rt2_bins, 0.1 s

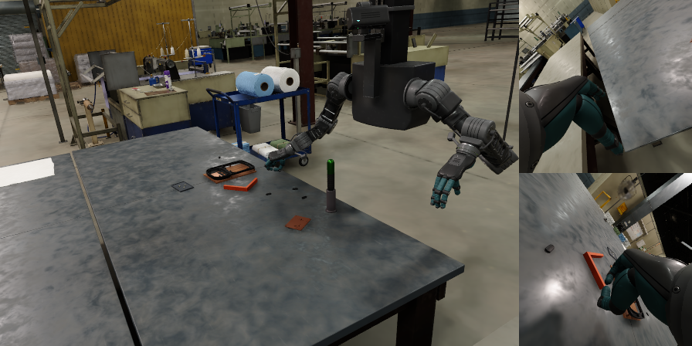R 389 -381 66, 15 -40 -91, 90 -33 29, 0, tips 18 34 103, 20 54 102, 6 43 72, -10 40 63. L 354 529 225, 0 0 -100, -100 0 0, 96, tips 15 12 123, 21 -106 124, 4 -106 125, -13 -107 122. Base. Camera 1408 1145 772, -49 -79 -36, -83 55 -8

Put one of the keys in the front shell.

0 128 134 126 130 133 142 253 127 117 133 126 141 134 128 128 131 128 128 132 128 128 128 128 128 128 0 128 128 128 128 128 128 128 128 128 128 128 128 128 128 128
